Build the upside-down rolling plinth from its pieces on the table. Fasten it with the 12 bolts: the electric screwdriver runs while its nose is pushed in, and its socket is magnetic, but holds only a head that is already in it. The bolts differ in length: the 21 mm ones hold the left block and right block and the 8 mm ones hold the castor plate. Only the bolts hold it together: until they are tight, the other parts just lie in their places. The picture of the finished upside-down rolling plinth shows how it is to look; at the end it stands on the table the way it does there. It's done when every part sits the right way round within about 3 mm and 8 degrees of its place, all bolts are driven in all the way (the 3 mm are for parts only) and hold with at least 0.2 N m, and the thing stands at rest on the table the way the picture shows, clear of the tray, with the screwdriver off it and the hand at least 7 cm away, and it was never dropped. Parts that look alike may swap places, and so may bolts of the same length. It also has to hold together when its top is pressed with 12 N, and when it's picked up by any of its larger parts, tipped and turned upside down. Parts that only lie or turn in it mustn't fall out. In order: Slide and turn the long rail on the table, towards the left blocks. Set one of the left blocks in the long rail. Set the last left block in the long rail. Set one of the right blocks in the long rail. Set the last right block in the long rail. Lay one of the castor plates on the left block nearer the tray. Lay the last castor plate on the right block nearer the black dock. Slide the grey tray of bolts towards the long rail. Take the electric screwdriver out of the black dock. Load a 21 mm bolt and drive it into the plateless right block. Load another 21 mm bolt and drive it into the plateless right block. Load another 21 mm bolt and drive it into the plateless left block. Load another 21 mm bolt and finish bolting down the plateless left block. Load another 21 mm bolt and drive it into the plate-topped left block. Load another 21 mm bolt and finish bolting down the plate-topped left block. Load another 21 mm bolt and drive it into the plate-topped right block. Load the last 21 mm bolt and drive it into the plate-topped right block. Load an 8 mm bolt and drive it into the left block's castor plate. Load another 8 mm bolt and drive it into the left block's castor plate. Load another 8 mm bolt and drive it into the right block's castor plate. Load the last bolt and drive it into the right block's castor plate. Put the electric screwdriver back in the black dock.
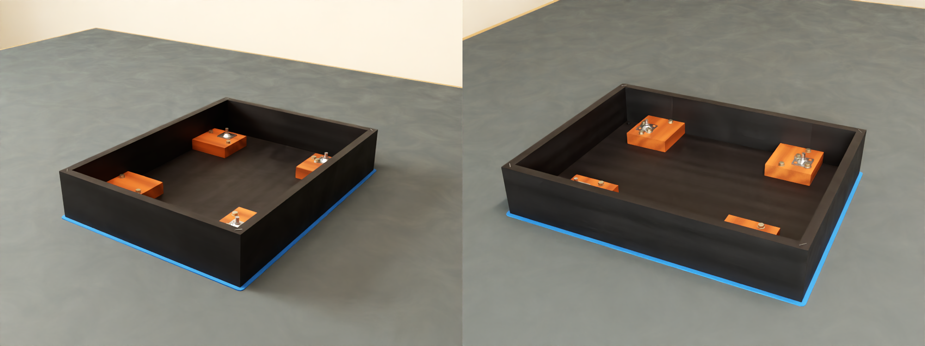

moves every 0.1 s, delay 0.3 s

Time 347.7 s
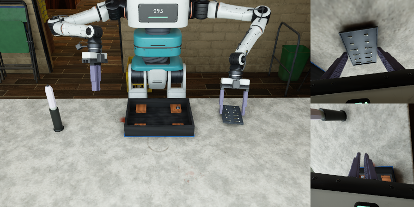C534 R428656520500591458546538580012e371603595 L593687516495590458599501490096e635590597

L498500502
L499500501
L500500501
L500499501
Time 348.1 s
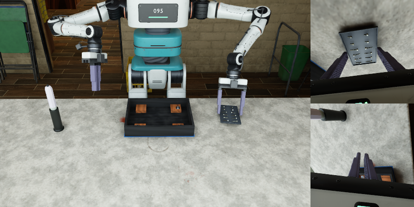C534 R428656520500591458546538580012e371603595 L591688517495590458599501490096e635591597

L500499501
hold
L500500501
hold
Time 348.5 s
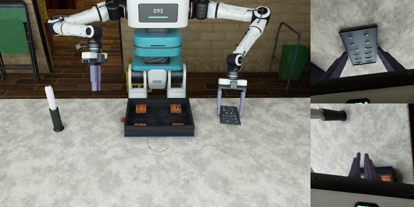C534 R428656520500591458546538580012e371603595 L591689517495590457599501490096e635591597

hold
hold
hold
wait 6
L500501500500500500514
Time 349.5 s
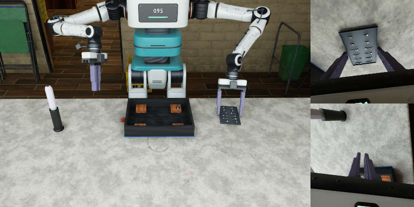C534 R428656520500591458546538580012e371603595 L591689517496590457599500490096e635591596

hold
hold
hold
hold
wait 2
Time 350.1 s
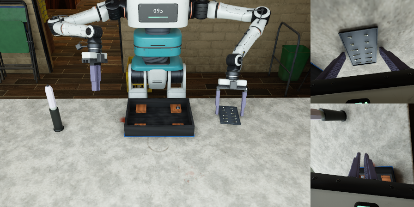C534 R428656520500591457546538580012e371603595 L591689517495590457599500490110e635591596

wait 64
R500500500500500500538
R498500498501500501500 L500495500
R495499495503499504500 L500487500
R490498490504499507500 L496476501
R487497486506498510500 L491467504500499499500e503490506
R484497484508497513500 L486461507
R483495481509497515500 L482458508500499498500
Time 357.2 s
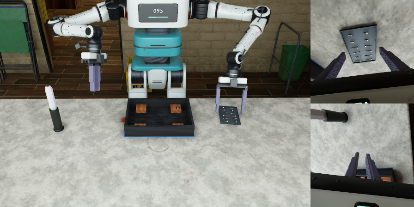C534 R426656517496592461543537582043e373604592 L590683517495590457599500490110e636590598

R482495481509498515500 L482461508500499498500
R482494481510498515500 L484465506500499498500
R482494481511497514500 L487473505
R482494481511497514500 L490481504501500499500
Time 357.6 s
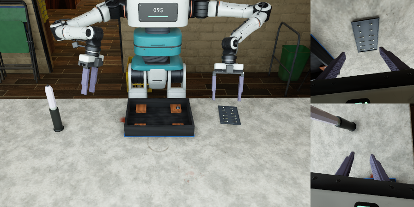C534 R420654510480594471533534588050e379605582 L584667520498590456600498491110e636587600

R483494481511497514500e522485474 L494489502
R483494481511497513500e523479475 Le499495498
R483493481511497513500e526480477 L500499500
R483493481512497513500
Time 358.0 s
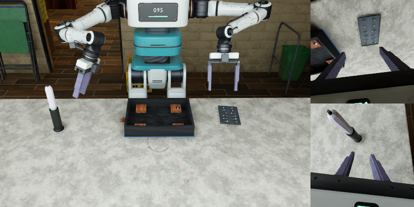C534 R411651501459590488522522595050e391600566 L579656523501590457600495492110e635584598

R483495482512498512500e531485478
R483497483511498510500 Le500504501
R483500488507498507500
R484508495503499504500
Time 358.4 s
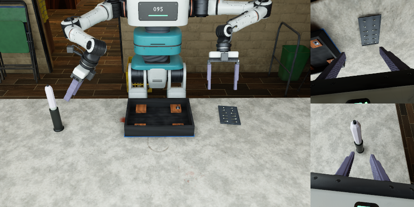C534 R403648493442582503515507599050e405592555 L579656523501590457600495492110e635583598

R486513500
R490510500
R494507501500500500500
R496505500
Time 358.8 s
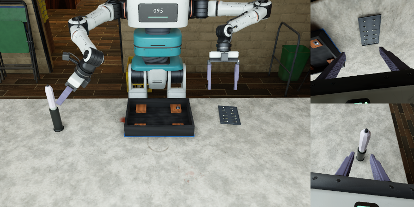C534 R396650489437577509514500599050e410593552 L579656523500590457600496492110e635582598

hold
hold
hold
hold
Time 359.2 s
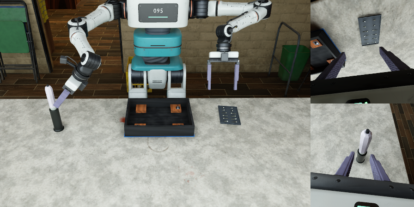C534 R394652489436577509514500599050e409594553 L579656523500590457600496492110e635582598

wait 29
R500500501500500500488
R496501501
R490503501
R487504502
R487504502
R488503501500499500500
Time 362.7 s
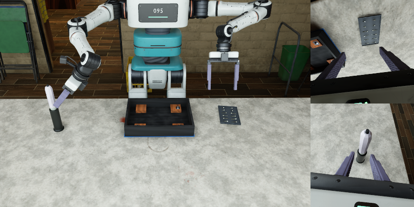C534 R393653490436577509514500599050e408594553 L579656523500590457600496492110e635582598

R488503501
R490503501
R492503501
R494502501
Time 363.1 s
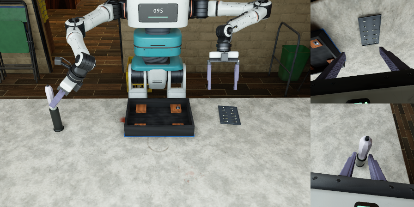C534 R387654490436577508513500599038e405594555 L579656523500590457600496492110e635582598

R496501501
hold
hold
R500500500500500500462
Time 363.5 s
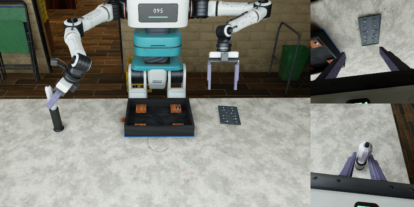C534 R384655491436577508513500599038e403594556 L579656523500590457600496492110e635582598

hold
hold
hold
hold
hold
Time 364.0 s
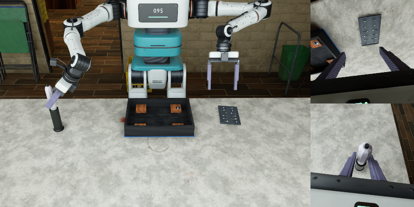C534 R383655491436577509513500599028e403594556 L579656523500590457600496492110e635582598

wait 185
L500500500500500500460
L501501499500498501460
L502503499501495502460
L504506499503492503500
L506508499504489505460
L507509499504486506460
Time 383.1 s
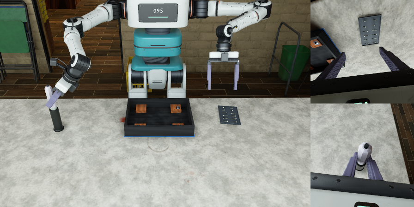C534 R383655491436577508513500599028e403594556 L579656522500590457600496493109e635582598

L508510500505484506460
L508511499505484506460
L509511499505484506460
L508511500505483506466
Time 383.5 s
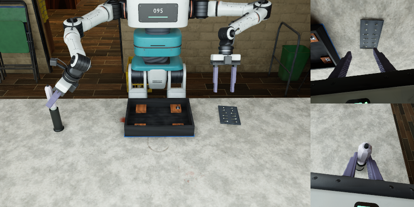C534 R383655491436577508513500599028e403594556 L581659522501593462599503510070e635583597

L508511499505483505500
L508511499505483504500
L509511499505483504500
L509511499505483504500
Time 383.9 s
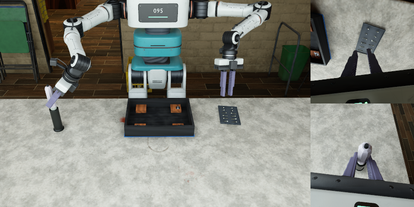C534 R383655491436577508513500599028e403594556 L585664522501595470593511535025e634584595

L508511499506483504500e497499493
L508510499505483503500
L509511499505483503500
L509511500505483503500
